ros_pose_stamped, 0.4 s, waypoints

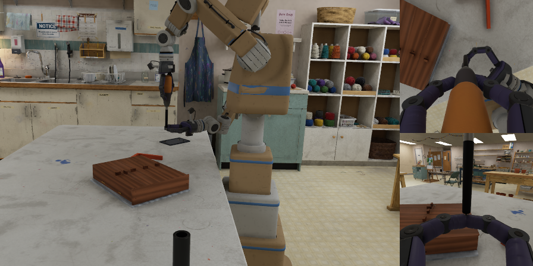R 373 91 175, 76 65 0, 65 -76 0, 0, tips 0 -6 129, 0 4 130. L 371 90 317, -2 -1 -100, -24 -97 1, 23, tips 0 19 146, 0 -20 145. Base. Camera 61 1543 506, 11 -97 -23, -99 -12 3
right_pose: {position: {x: 0.3729, y: 0.0910, z: 0.1747}, orientation: {x: -0.664, y: -0.243, z: -0.664, w: 0.243}}
right_gripper: {position: 0.0000}
right_thumb: {thumb_x: 0.0000, thumb_y: -0.0056, thumb_z: 0.1293}
right_index: {index_x: 0.0000, index_y: 0.0042, index_z: 0.1297}
left_pose: {position: {x: 0.3709, y: 0.0903, z: 0.3172}, orientation: {x: 0.993, y: -0.120, z: -0.011, w: 0.005}}
left_gripper: {position: 0.0232}
left_thumb: {thumb_x: 0.0000, thumb_y: 0.0194, thumb_z: 0.1455}
left_index: {index_x: 0.0000, index_y: -0.0204, index_z: 0.1454}
base: {forward: 0.0000, left: 0.0000, turn_left: 0.000}

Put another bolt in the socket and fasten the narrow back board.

right_pose: {position: {x: 0.3729, y: 0.0912, z: 0.1752}, orientation: {x: -0.666, y: -0.243, z: -0.661, w: 0.246}}
right_thumb: {thumb_x: 0.0000, thumb_y: -0.0017, thumb_z: 0.1264}
right_index: {index_x: 0.0000, index_y: -0.0025, index_z: 0.1257}
left_pose: {position: {x: 0.3708, y: 0.0908, z: 0.3183}, orientation: {x: 0.993, y: 0.116, z: -0.010, w: 0.007}}
left_gripper: {position: 0.0085}
left_thumb: {thumb_x: 0.0000, thumb_y: -0.0086, thumb_z: 0.1324}
left_index: {index_x: 0.0000, index_y: 0.0204, index_z: 0.1214}
base: {forward: 0.0001, left: -0.0003, turn_left: -0.001}
